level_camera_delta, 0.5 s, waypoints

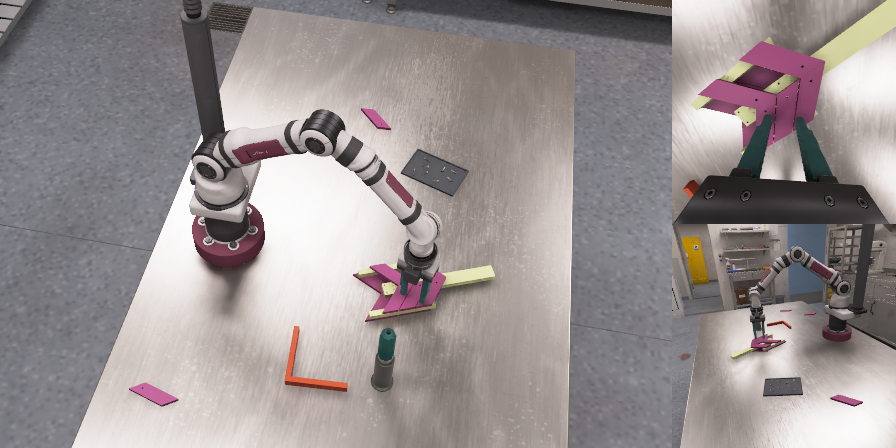R 189 1470 907, 0 100 0, 88 -1 -48, 35. Camera 1514, 1 80 60, 100 -1 0

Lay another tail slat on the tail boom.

R506497507501500501500
